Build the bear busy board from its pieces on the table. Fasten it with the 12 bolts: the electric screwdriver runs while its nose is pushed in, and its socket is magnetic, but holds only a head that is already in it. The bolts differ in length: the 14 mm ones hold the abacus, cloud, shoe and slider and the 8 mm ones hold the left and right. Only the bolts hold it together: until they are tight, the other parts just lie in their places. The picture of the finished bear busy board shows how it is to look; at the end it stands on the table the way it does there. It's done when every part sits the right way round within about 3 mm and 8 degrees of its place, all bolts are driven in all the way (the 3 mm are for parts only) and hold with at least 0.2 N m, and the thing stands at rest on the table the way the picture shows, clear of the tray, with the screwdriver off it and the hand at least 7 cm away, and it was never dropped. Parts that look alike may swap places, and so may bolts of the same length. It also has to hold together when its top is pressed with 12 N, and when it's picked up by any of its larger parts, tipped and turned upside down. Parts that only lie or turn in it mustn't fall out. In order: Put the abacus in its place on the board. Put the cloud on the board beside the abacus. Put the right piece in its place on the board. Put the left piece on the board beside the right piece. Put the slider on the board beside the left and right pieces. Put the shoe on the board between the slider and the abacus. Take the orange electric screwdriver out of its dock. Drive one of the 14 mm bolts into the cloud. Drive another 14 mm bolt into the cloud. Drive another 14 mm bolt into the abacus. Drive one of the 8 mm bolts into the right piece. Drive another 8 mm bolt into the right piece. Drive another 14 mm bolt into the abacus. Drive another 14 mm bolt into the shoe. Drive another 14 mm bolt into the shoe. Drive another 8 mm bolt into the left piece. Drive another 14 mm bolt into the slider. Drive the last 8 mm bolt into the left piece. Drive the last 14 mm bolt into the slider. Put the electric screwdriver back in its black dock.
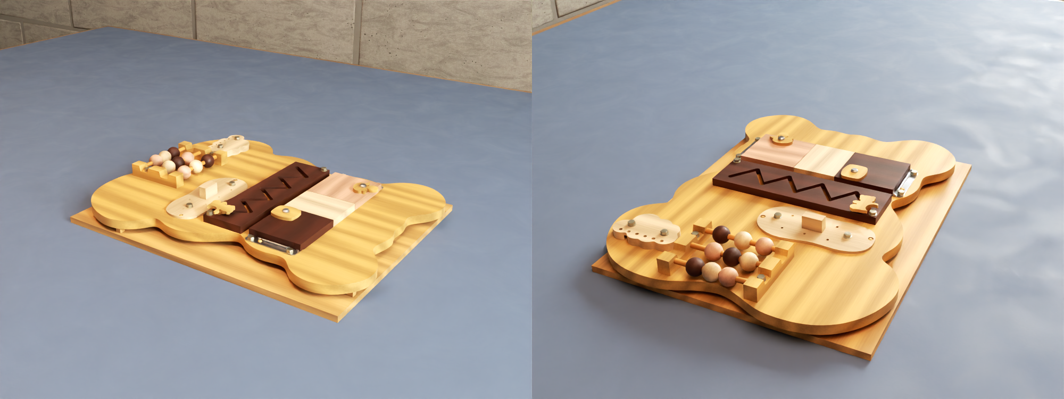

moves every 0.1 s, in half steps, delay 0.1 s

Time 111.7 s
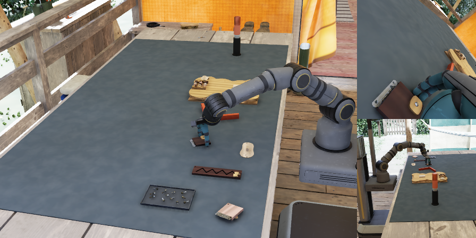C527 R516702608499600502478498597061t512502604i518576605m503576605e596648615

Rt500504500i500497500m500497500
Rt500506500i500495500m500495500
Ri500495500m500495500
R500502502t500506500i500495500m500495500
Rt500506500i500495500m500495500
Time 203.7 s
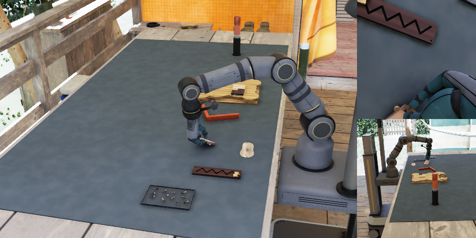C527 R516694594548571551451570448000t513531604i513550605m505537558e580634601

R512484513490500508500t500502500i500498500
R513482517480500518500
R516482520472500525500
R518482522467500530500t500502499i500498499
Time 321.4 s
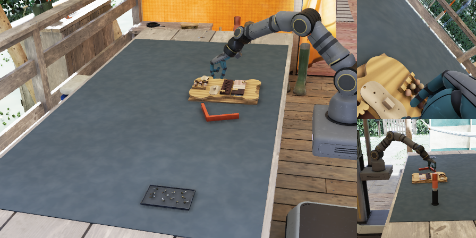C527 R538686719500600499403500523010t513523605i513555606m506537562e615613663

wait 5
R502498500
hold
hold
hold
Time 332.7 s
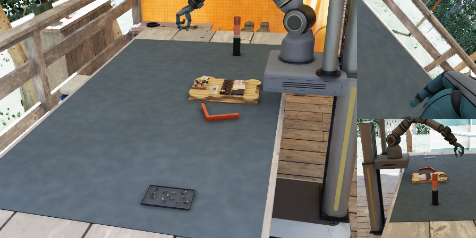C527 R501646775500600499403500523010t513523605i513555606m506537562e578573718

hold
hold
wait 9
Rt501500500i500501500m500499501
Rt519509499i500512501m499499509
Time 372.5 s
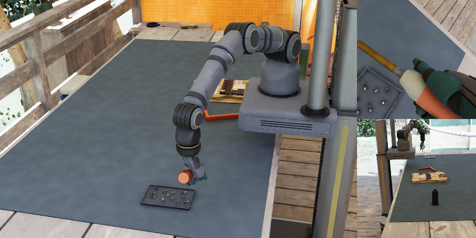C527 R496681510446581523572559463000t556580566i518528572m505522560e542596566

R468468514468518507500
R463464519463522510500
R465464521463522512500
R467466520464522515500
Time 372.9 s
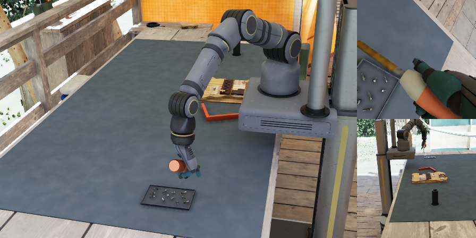C527 R490676512443581514563554444000t556580566i518528572m505522560e541588572

R469468522466524515500
R472472525466524517500
R474474525468524518500
R476476526468526518500
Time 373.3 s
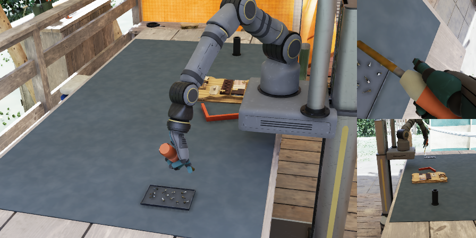C527 R485671516436577506548546425000t556580566i518528572m505522560e541578580

R476478528469526520500
R478482528471528520500
R480486528473528521500
R480488526473530519500
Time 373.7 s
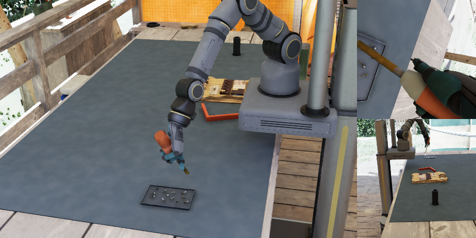C527 R480667521428569504529535411000t556580566i518528572m505522560e543573585

R480490526475532519500e513492495
R482492525477534520500
R483494523481536521500
R485496521484536519500
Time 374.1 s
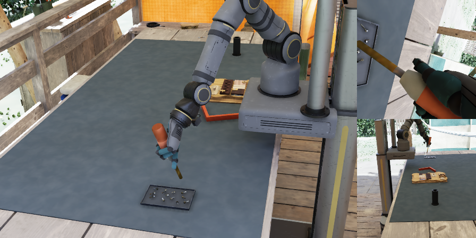C527 R476666525421560509506523403000t556580566i518528572m505521560e545571585

R486498519488538518500
R488500516490540516500
R489502512493542515500e517522457
R490502508495542515500
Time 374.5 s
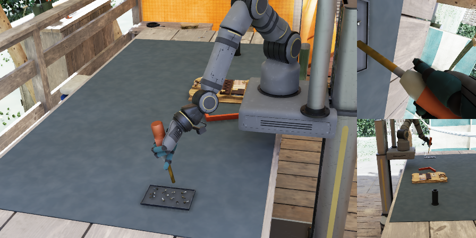C527 R474666529419553524480514403000t556580566i518528571m505521560e549573578

R491502506497544514500
R493502503499544512500
R494504501502544511500
R495506497504544509500
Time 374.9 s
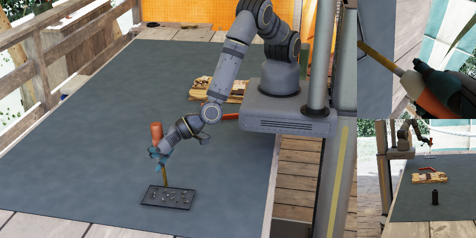C527 R472666530424546545453510412000t556580566i518528571m504521560e552578571

R493508494505544507500
R494510491505544505500
R493514492505540503500
R493518492505534503500
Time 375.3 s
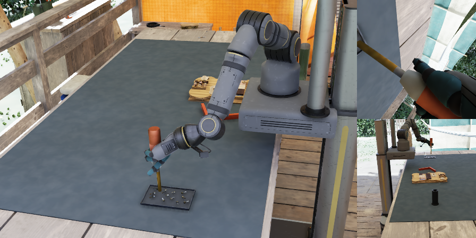C527 R471668530437541566431509429000t556580566i518528571m504521560e551587564

R495516495504524501500m500503491
R497510497
hold
hold
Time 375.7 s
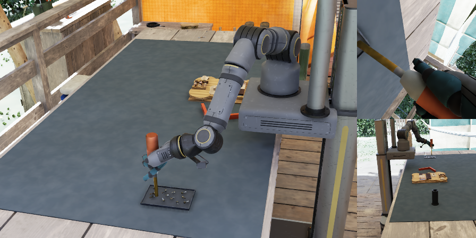C527 R470671529447538576421511439000t556580566i518528571m504521560e549597561

hold
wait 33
R498498510
R490506528
R483512543500500500500
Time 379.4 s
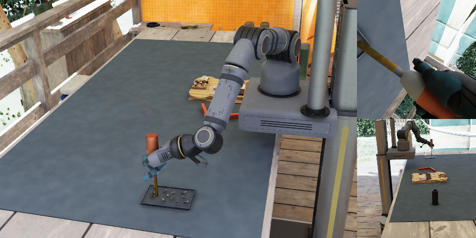C527 R470671529446538575422511439000t556580566i518528571m504521560e549597561

R486516538
R493516521
R498512508
R499510504
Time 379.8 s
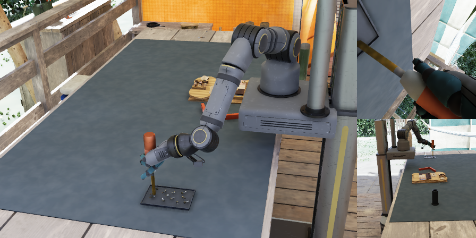C527 R468674535446538575422511439000t556580566i518528571m504521560e548596562

R502506502
R500504500
R498502498498498500500
R495500495500494500500
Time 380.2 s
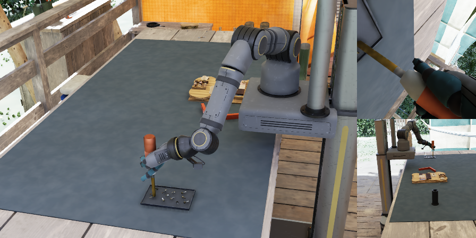C527 R468675535446538575422511439000t556580566i518528571m504521560e547598561

R488500489500486500500
R481500484500480500500
R478500481498476500500
R476500480498476500500i500499491
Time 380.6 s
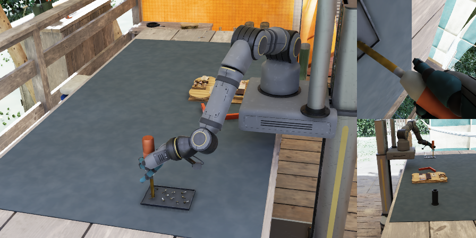C527 R466675533441538571426511433000t556580566i518528571m504521560e547597562

R478500481500478502500
R479500483500482502500
R486500489500488500500
R489500494
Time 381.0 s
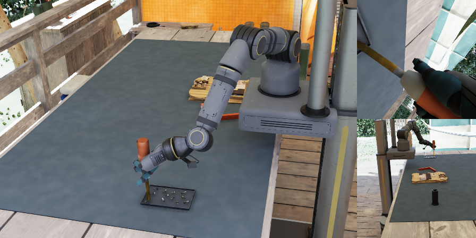C527 R462675529432538563436510424000t556580566i517528571m504521560e546597562

R490500498
R492498498
R496496501500500502500
hold
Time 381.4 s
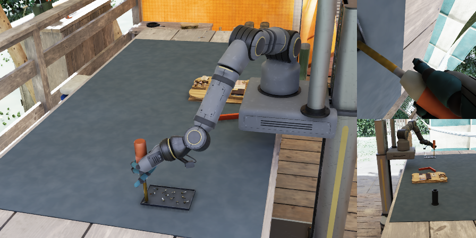C527 R460675528431538561438511422000t556580566i517528571m504521559e546598562

R498496502
hold
hold
hold
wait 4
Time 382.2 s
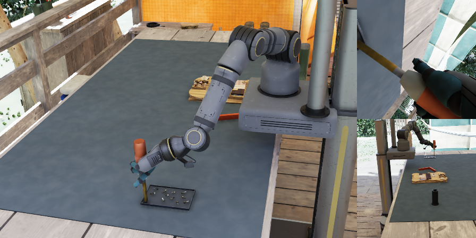C527 R460675528430538561438511422000t556580566i517528571m504521560e546598562

hold
hold
hold
hold
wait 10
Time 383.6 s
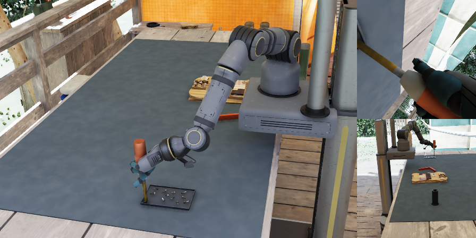C527 R460675528430538561438511422000t556580566i517528571m504521560e546598562

hold
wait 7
R502494502
R503488505
R502482509496500501500
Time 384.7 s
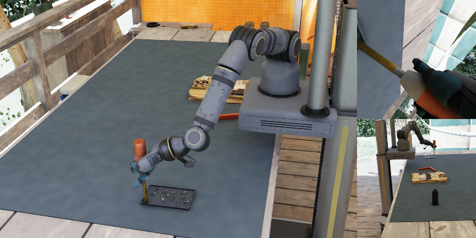C527 R460675528430538561438511422000t556580566i517528571m504521560e546598562

R501478516490498500500
R495480532482494498500
R487482550472492496500
R482488564463490492500
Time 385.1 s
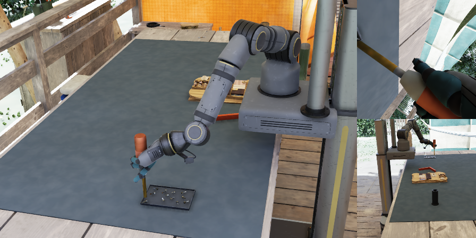C527 R460672530429540558439506421000t556580566i517528571m504521560e547593564

R477490571457490491500
R475496570456490486500
R471498567456490484500
R470502565459490481500
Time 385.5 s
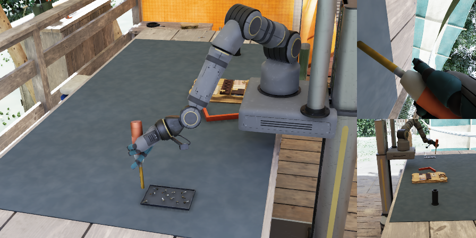C527 R456671541428556542444489418000t556580566i517528571m504521559e543584572

R470508563459492479500
R469516559460494475500
R466522554461494473500
R467528548461496471500
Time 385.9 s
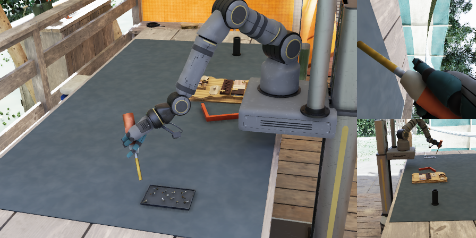C527 R451673552435572522446476420000t556580566i517528571m504521559e535581587

R468532546464498470500
R473534541466500466500
R475534540469500465500
R480534537471504463500
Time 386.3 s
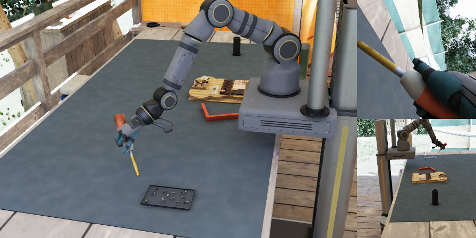C527 R446680559449586504442469425000t556580566i517528571m504521559e526586603

R483534533473506462500
R487534530476508460500
R492534529476510460500
R496532528478514460500
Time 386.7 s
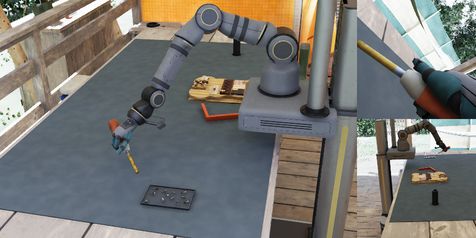C527 R444688565471595490432473432000t556580566i517528571m504521559e521596620

R503530525482516461500
R510528521484516460500
R515528516486516460500
R519526514488518459500
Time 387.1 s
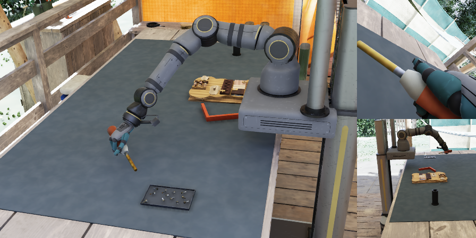C527 R445694569494598480421483441000t556580566i517528571m504521559e520610632

R524524513490520459500
R528520512492522459500
R533518509494524462500
R535514508496524462500
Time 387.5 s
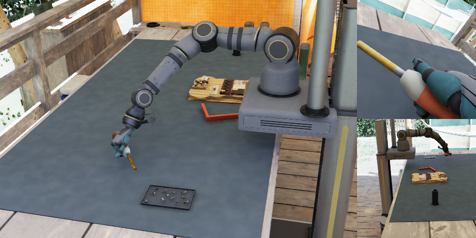C527 R449699571516595473412501452000t556580566i517528571m504521559e520614633

R538510506498526463500
R540506503500526463500
R543502499501528465500
R544498497501530465500
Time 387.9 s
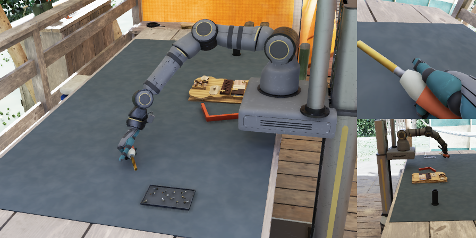C527 R457702571533588467408522467000t556580566i517528571m504521559e520612631

R546496496503530466500
R547492492505532466500
R548490488507532469500
R548486484506534471500
